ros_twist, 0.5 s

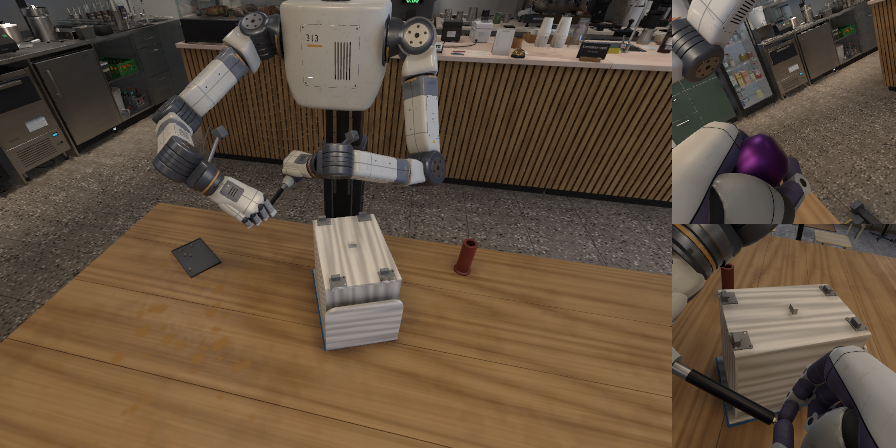R 519 -79 236, -42 12 -90, 28 96 0, 0, tips 18 41 106, 19 53 108, 6 45 63, -11 43 56, -22 42 51. L 330 -44 235, -43 -22 -87, 26 90 -35, 0, tips 37 -65 102, 20 -35 72, 5 -34 71, -9 -32 64, -22 -31 61. Base. Camera 1103 223 712, -77 -16 -62, -21 98 0

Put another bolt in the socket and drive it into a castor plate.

right_twist: {linear: {x: -0.020, y: 0.007, z: 0.003}, angular: {x: 0.00, y: 0.00, z: 0.00}}
right_gripper: {position: 0.000}
right_thumb: {thumb_x: 0.000, thumb_y: 0.000, thumb_z: 0.000}
right_index: {index_x: 0.000, index_y: 0.000, index_z: 0.000}
right_middle: {middle_x: 0.000, middle_y: 0.000, middle_z: 0.000}
right_ring: {ring_x: 0.000, ring_y: 0.000, ring_z: 0.000}
right_little: {little_x: 0.000, little_y: 0.000, little_z: 0.000}
left_twist: {linear: {x: 0.000, y: 0.000, z: 0.000}, angular: {x: 0.00, y: 0.00, z: 0.00}}
left_gripper: {position: 0.000}
left_thumb: {thumb_x: 0.000, thumb_y: 0.000, thumb_z: 0.000}
left_index: {index_x: 0.000, index_y: 0.000, index_z: 0.000}
left_middle: {middle_x: 0.000, middle_y: 0.000, middle_z: 0.000}
left_ring: {ring_x: 0.000, ring_y: 0.000, ring_z: 0.000}
left_little: {little_x: 0.000, little_y: 0.000, little_z: 0.000}
cmd_vel: {linear: {x: 0.000, y: 0.000}, angular: {z: 0.000}}
